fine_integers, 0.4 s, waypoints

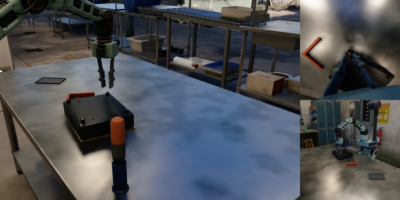R 639 190 117, 0 0 -100, 60 -80 0, 26. Base. Camera 83 -897 532, 54 75 -38, 81 -59 -1
63923,19030,11748,29771,9904,-53,2557,0,0,0

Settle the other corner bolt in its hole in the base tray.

64327,19423,10896,29770,9902,-50,1322,0,-12,0
